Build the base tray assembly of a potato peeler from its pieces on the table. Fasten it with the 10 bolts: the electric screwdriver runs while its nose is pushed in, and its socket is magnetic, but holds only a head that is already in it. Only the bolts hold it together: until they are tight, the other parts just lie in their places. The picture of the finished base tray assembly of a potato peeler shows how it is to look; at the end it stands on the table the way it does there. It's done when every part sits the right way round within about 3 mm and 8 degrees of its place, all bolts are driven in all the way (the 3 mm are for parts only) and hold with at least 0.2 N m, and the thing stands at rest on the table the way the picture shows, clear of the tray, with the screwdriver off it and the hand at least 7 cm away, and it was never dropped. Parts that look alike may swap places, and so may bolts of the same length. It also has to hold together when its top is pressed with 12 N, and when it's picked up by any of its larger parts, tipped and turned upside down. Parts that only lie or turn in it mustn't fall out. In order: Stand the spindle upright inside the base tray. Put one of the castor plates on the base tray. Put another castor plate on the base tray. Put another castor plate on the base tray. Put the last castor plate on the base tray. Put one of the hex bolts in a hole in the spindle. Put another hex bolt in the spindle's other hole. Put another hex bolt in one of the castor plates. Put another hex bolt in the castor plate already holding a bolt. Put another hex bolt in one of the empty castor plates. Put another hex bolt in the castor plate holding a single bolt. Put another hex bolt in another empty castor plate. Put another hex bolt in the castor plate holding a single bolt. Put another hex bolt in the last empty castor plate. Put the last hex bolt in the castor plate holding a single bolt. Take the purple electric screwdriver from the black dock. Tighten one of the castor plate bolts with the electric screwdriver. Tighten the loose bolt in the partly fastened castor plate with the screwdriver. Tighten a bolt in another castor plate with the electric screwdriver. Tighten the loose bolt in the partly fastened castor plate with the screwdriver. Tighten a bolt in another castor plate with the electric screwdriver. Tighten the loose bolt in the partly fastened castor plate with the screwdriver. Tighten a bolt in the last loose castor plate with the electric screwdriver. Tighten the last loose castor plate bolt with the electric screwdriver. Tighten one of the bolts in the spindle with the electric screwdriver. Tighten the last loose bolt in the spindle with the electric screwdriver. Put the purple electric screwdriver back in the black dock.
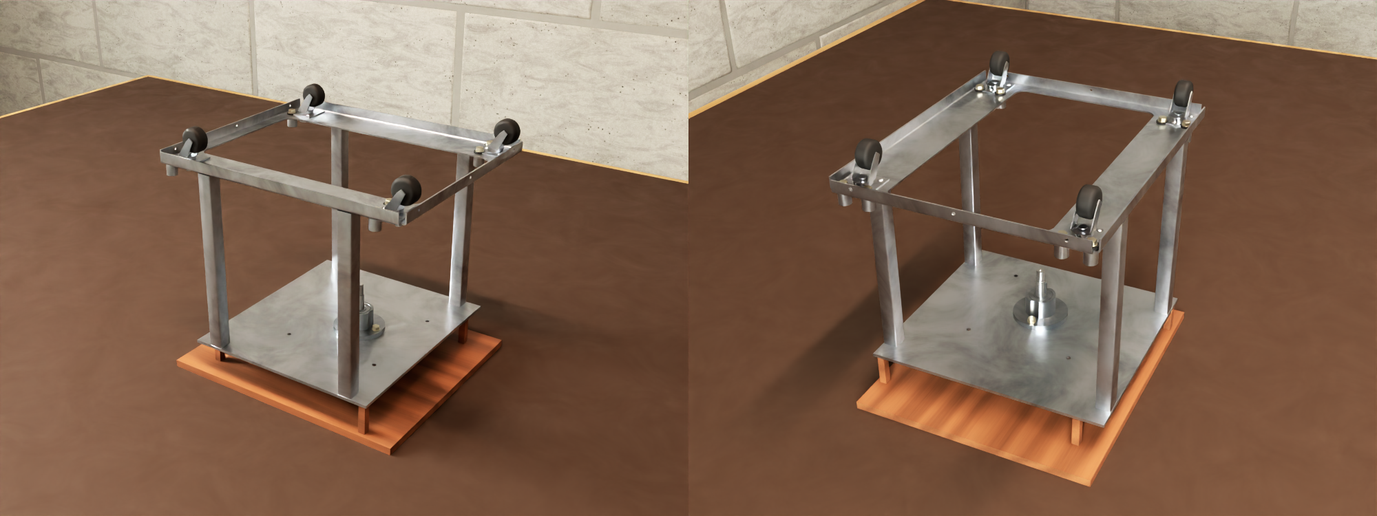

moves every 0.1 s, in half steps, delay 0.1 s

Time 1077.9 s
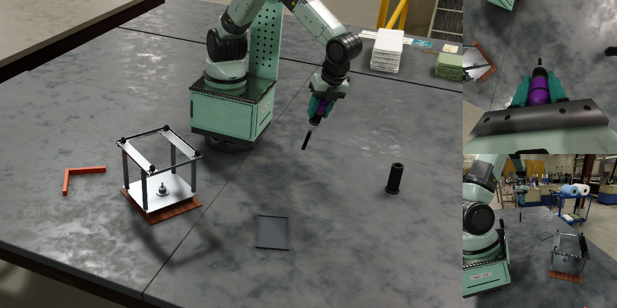C532 R570680599484596522597511520033e527591639

R600514522493490497500
R600512522495490496500
R600512522495490496500
R598514521494490495500
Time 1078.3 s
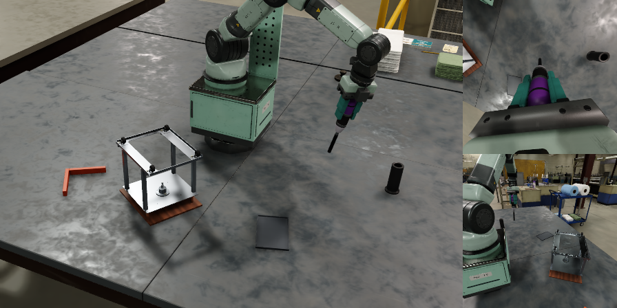C532 R594683604484597516595511528033e539597638

R600516522493490493500
R598516523491490491500
R593514524493490490500
R592512522493488490500
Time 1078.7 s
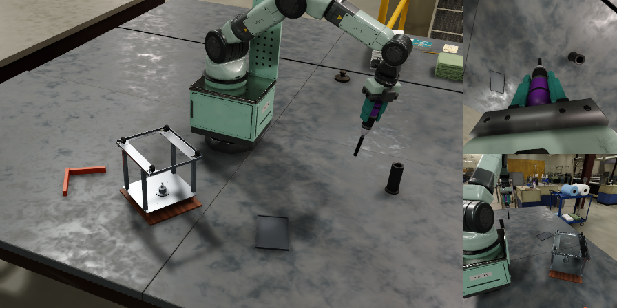C532 R615687608488599509594509534033e551605639

R591512521493488490500
R592514522492490489500
R586514520493492487500
R576512517495492489500
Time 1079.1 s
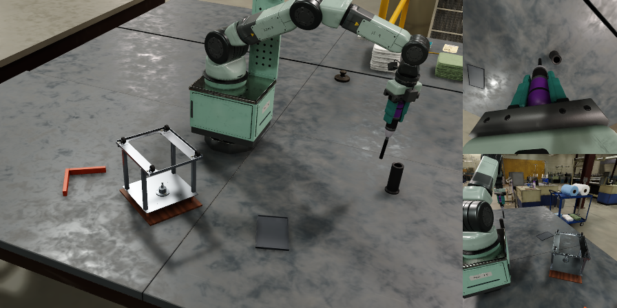C532 R632690612493600504591504540033e563614642

R558508512497492492500
R540506508497494495500
R522502504498498497500
hold
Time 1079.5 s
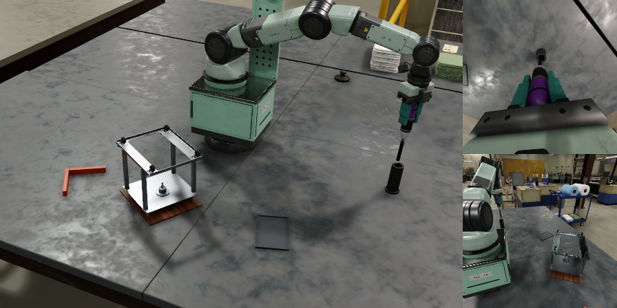C532 R645692615499600501589500545033e570622645

hold
hold
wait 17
R502502499
R502508499
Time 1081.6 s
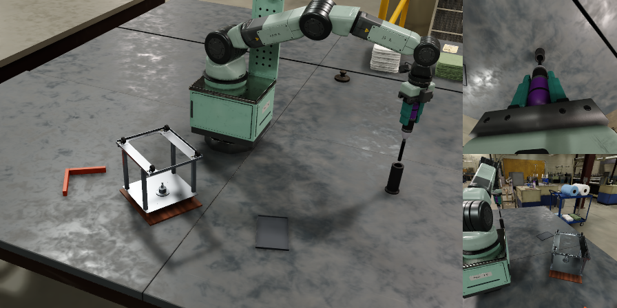C532 R646692615499600501589500545033e571622645

R502518499
R500530500
R499546498
R499562498
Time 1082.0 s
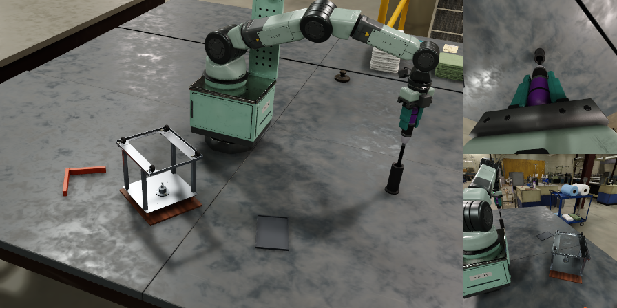C532 R646696615499600501589500545033e572624645

R500568500
R500570500
R500562500
R500552500
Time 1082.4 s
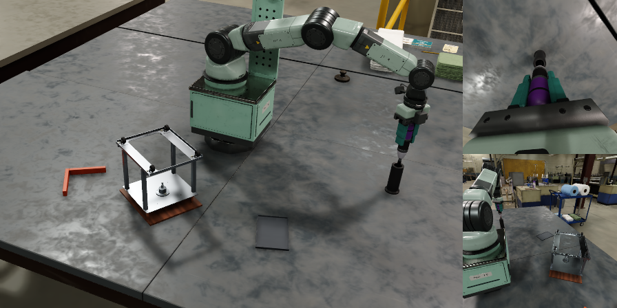C532 R646710615499600501589500545033e573629643

R502534499
R500520500
R500512500
R500508500
